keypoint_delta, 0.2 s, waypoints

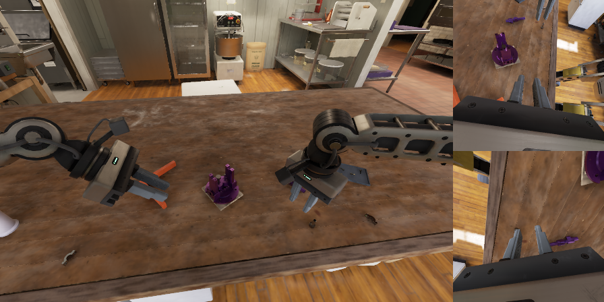R 182 386 262, 0 100 1, -61 -1 79, 28. L -137 314 240, 70 71 9, 12 0 -99, 19. Base. Camera 471, 0 65 76, 100 0 0

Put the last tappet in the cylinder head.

R535510486498500502502500494 L501502499499501500499500500 B500500500
